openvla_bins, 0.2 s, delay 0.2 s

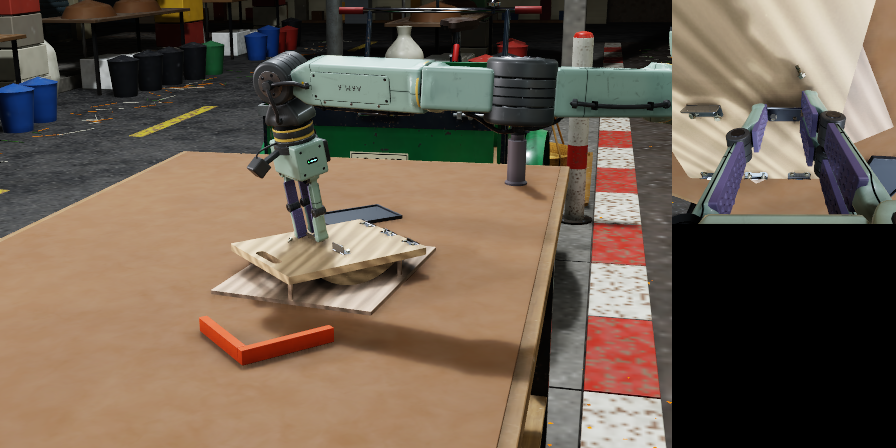R -36 4 1485, 18 91 37, -53 -23 82, 31. Base. Camera 483, -2 -96 -28

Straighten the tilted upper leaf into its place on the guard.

128 126 128 124 128 134 51 128 128 128
